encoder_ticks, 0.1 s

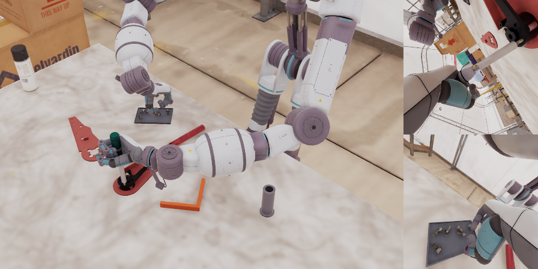R joints 55 51 -71 104 -95 104 49, 434 -275 802, -1 0 -100, -100 -6 1, 5, tips 24 40 133, 27 76 136, 9 54 93. L joints 49 17 -45 70 -50 33 -2, 848 -103 957, 88 -48 1, 48 88 -5, 0, tips 47 -77 128, 30 -52 80, 8 -50 80. Torso joints 546. Base. Camera 1337 900 1970, -52 -54 -66, -70 71 -3
2676,2628,1241,3229,972,3233,2601,5,24,40,133,27,76,136,9,54,93,2607,2236,1541,2845,1482,2424,2027,0,47,-77,128,30,-52,80,8,-50,80,546,0,0,2048

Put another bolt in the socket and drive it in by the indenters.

2675,2628,1240,3229,972,3233,2601,5,24,40,133,27,76,136,9,54,93,2606,2236,1539,2843,1482,2423,2030,0,46,-80,126,32,-59,74,8,-50,79,546,0,0,2048
